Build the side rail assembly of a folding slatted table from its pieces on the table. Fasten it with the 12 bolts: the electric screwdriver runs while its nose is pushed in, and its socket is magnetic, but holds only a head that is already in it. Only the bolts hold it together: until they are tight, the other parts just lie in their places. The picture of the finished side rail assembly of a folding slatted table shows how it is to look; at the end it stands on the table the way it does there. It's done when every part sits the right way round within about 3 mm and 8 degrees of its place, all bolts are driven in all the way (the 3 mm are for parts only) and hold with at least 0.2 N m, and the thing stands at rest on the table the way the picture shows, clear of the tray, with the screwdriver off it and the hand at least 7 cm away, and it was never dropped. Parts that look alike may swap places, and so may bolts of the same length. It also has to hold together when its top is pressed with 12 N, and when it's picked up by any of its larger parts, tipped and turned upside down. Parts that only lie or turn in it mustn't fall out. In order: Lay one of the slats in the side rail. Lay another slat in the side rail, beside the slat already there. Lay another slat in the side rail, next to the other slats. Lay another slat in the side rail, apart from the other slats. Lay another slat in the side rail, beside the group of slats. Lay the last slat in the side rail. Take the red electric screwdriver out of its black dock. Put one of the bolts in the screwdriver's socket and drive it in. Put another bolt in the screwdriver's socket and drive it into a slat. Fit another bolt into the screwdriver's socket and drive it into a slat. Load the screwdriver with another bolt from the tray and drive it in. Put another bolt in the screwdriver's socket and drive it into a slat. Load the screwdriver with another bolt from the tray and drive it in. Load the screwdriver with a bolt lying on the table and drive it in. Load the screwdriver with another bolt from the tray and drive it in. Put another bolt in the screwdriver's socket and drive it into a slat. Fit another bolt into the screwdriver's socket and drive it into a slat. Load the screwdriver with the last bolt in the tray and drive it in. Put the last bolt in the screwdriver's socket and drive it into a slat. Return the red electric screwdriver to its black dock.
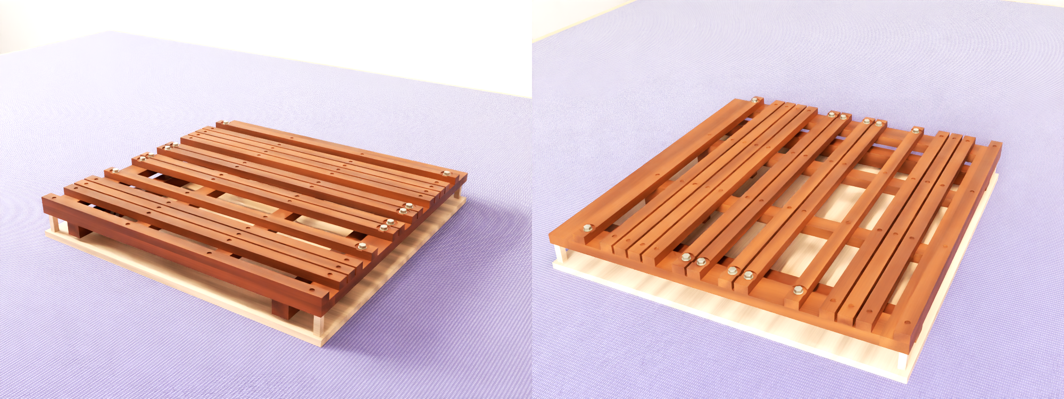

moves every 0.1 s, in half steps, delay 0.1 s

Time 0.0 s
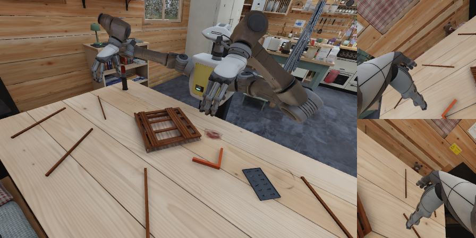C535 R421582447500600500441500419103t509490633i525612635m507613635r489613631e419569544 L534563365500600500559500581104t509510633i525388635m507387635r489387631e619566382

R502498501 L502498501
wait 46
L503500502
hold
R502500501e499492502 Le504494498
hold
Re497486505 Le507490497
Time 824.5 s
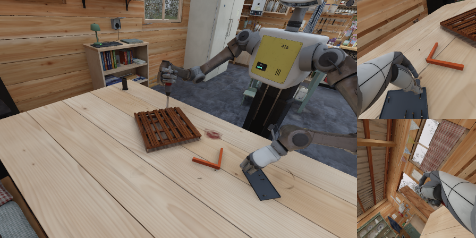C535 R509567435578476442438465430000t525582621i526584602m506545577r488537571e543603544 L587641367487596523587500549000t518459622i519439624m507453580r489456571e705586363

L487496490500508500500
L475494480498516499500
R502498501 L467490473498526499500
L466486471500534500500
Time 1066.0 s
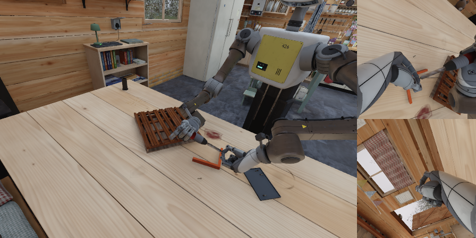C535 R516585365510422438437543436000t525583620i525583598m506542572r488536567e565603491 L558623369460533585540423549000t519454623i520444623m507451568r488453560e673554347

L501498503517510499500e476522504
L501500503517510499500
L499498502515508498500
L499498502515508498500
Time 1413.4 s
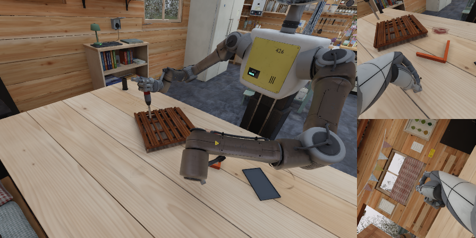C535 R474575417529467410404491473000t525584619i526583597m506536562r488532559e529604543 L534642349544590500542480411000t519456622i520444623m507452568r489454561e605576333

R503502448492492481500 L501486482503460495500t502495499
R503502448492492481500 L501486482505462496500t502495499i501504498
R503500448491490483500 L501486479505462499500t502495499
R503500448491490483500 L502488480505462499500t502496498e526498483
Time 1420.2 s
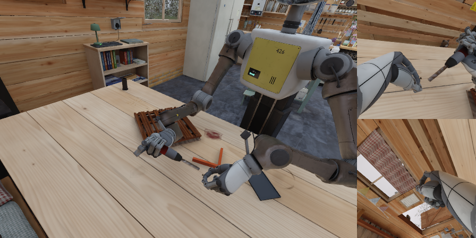C535 R488584345506415447444541428000t525584619i526583597m506536562r488532559e546614464 L534622339445570545552486584000t519455622i520444623m507452568r489454561e662603337

L500500528t502496499
L501498517t502496498
Lt502496498
Lt502496498
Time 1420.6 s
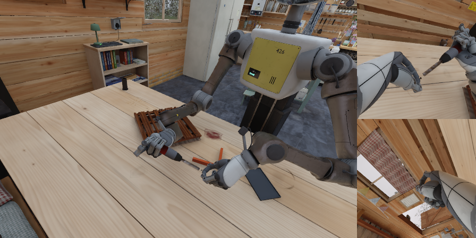C535 R488584345506415447444541428000t525584619i526583597m506536562r488532559e546614464 L534623342445570546552486584000t519455622i520444623m507452568r489454561e662605339

Lt502496499
Lt502496499
Lt502496499
Lt502496498
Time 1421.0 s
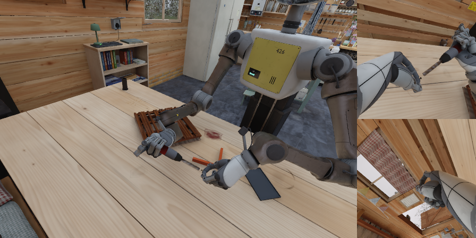C535 R488584345506415447444541428000t525584619i526583597m506536562r488532559e546614464 L534623342445570546552486584000t519455623i520444623m507452568r489454561e662605339

Lt502496498
Lt502496498
Lt502496498
Lt502496499
Lt502496499
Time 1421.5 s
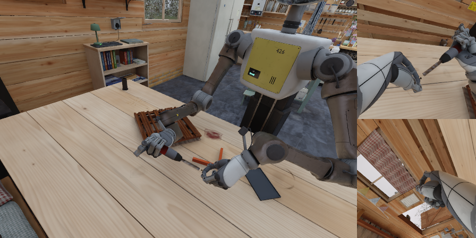C535 R488584345506415447444541428000t525584619i526583597m506536562r488532559e546614464 L534623342445570546552486584000t519455622i520444623m507452568r489454561e662605339

Lt502496499
Lt502496498
Lt502496498
Lt502496498
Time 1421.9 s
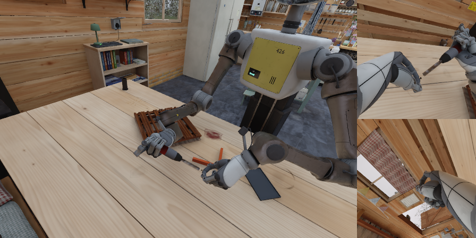C535 R488584345506415447444541428000t525584619i526583597m506536562r488532559e546614464 L534623342445570546552486584000t519455622i520444623m507452568r489454561e662605339

Lt502496499
Lt502496499
Lt502496499
Lt503496498
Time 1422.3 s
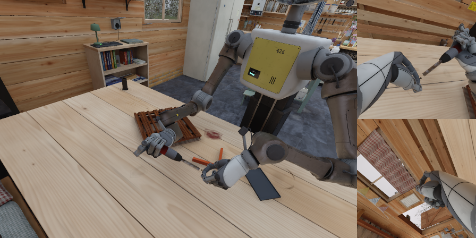C535 R488584345506415447444541428000t525584619i526583597m506536562r488532559e546614464 L534623342445570546552486584000t519455623i520444623m507452568r489454561e662605339

L498496503t503493497i501507496
L495494504t503492497
L493494503t503492497i501508496r500499499
L493494503t503492497
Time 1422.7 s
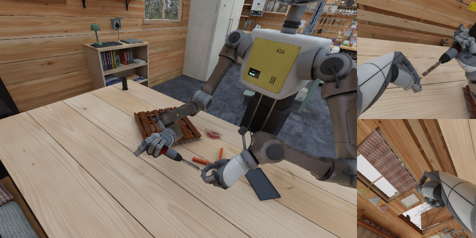C535 R488584345506415447444541428000t525584619i526583597m506536562r488532559e546614464 L534622342445570546552486584000t519455622i520444623m507452568r489454561e661605339

L495494504t503492497
L495494504t503492496m500499499
Lt503492496
L498496503t503492496
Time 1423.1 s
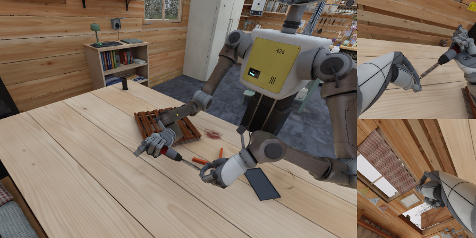C535 R488584345506415447444541428000t525584619i526583597m506536562r488532559e546614464 L532622343445570546552486584000t519455623i520444623m507451568r489453560e660605338

L499496502t503492496
L499496502t503492496
L497496501t503492497
L498496499t503492497
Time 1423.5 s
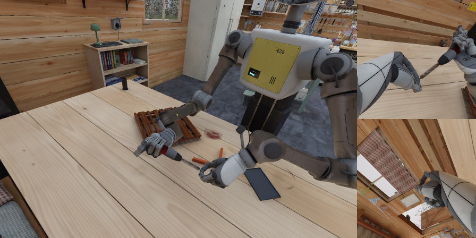C535 R488584345506415447444541428000t525584619i526583597m506536562r488532559e546614464 L532621342445570546552486584000t519455623i520444623m507451567r489453560e659605338

L498496499501500498500t503492496
L499498502502496497500t503492496
L501498503503490495500t503492496
R502496504 L501496505504486493500t503492496
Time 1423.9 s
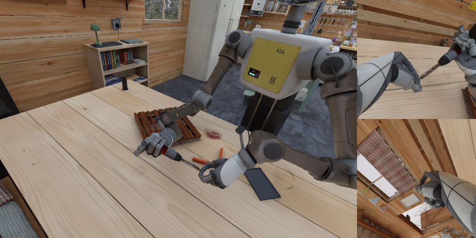C535 R488584345506415447443541428000t525584619i526583597m506536562r488532559e546614464 L531622342446570546550484585000t519455623i520444623m507451567r489453560e658605338

L501496505506484494500t503492496e481506505
L500496507507482492500t503492497
L501496505507482492500t503492497
L500496507507482492500t503492497
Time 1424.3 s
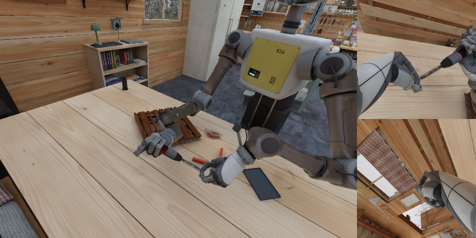C535 R488584345506415447443541428000t525584619i526583597m506536562r488532559e546614465 L532621342444571542539478589000t519455623i520444623m507451567r489453560e655607340

L500498507510486492500t503492496
L500498504514492492500t503492496
L499498502516500493500t503492496
L500498500517504494500t503492496
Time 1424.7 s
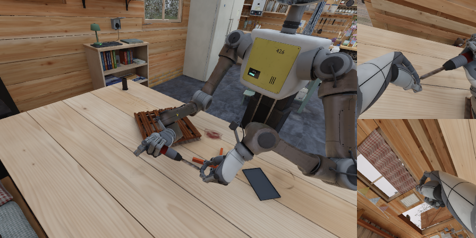C535 R488584345506415447444541428000t525584619i526583597m506536562r488532559e546614465 L532621343444570544530468590000t519455623i520444623m507451567r489453560e652607340

L500498500516508496500t503492497
L500498500516508496500t503492497
L500498500516508496500t503492496
L500498500516508496500t503492496
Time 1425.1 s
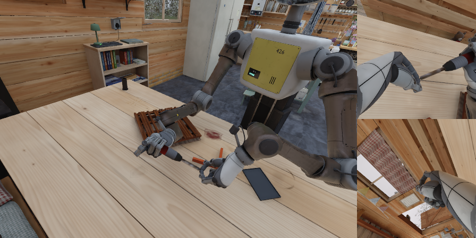C535 R488584345506415447444541428000t525584619i526583597m506536562r488532559e546614465 L532621343448566554533457584000t519455623i520444623m507451567r489453560e651605338

L500498500516508496500t503492496
L500500500515508498500t503492496
L500500500515508498500t503492496
L500498500516508496500t503492497
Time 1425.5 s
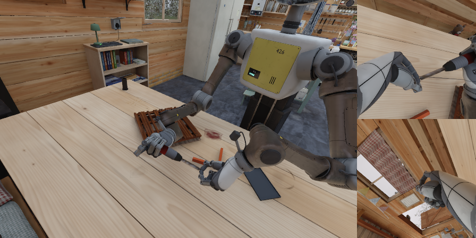C535 R488584345506415447444541428000t525584619i526583597m506536562r488532559e546614465 L532621343454559566537445575000t519455623i520444623m507451567r489453560e651602336

L500498500516508496500t503492497
L500498500516508496500t503492497
L500500500515508498500t503492496e488484488
L500500500515508498500t503492496
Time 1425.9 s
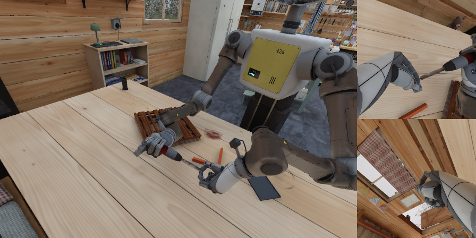C535 R488584345506415447444541428000t525584619i526583597m506536562r488532559e546614465 L532621343459552575539435565000t519455623i520444623m507451567r489453560e649600334

L500498500516508496500t503492496
L500498500516508496500t503492496
L500500500516508496500t503492496
L500500500516508496500t503492497
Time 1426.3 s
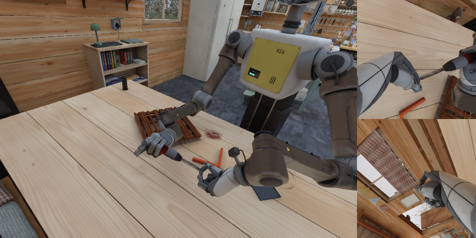C535 R488584345506415447444541428000t525584619i526583597m506536562r488532559e546614465 L532621343465543583541427555000t519455623i520444623m507451567r489453560e647598332

L500500500515508498500t503492497
L499500502515508498500t503492496
R501496503500498500500 L499500502516508496500t503492496
L499498502516508496500t503492496
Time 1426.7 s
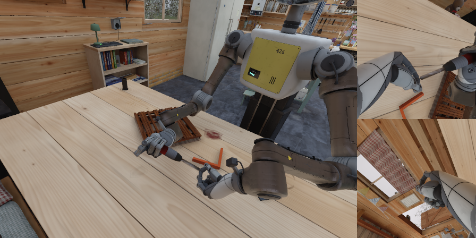C535 R488584345506415447444541428000t525584619i526583597m506536562r488532559e546614465 L532621343471532590543420542000t519455623i520444623m507451567r489453560e643597332

L499498502514508497500t503492497
L500500500514508497500t503492497
L500500500516508496500t503492497
L501500503516508496500t502494497i501506496
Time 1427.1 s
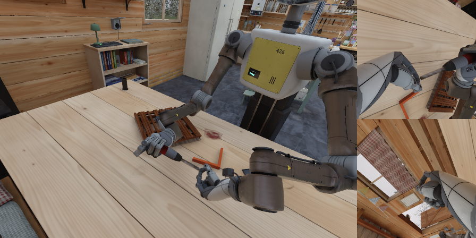C535 R488584345506415447444541428000t525584619i526583597m506536562r488532559e545614465 L532621343477522595543415530000t519455623i520444623m507451567r489453560e639595332

L501500503515508498500t502496498i501504497m500501502r500501501
L499498502515508498500t502496498r500501502
L499498502516508496500t502495498i501505497m500501502
L499500502516508496500t502494498i501506497
